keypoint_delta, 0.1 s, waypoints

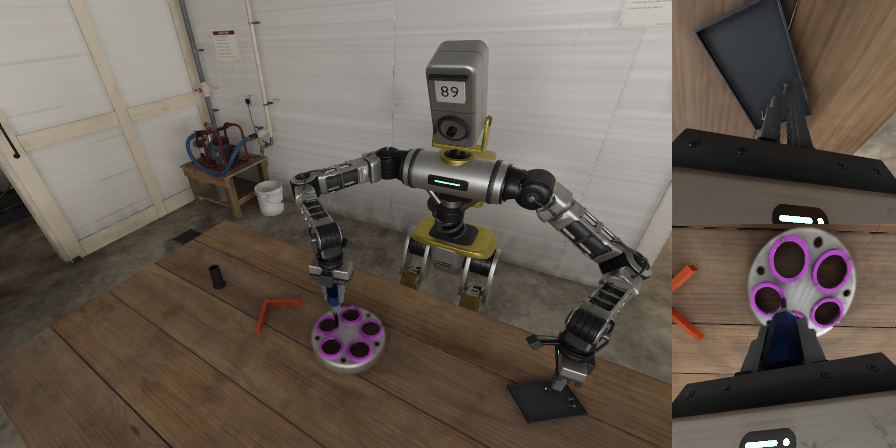R -52 680 684, 0 100 0, 94 0 -33, 33. L 496 812 485, 0 100 0, 46 1 89, 9. Base. Camera 854, -4 54 84, 100 7 0

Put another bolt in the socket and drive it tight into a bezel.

R500499500509501496490501503 L498508500502500504498500496 B500500500
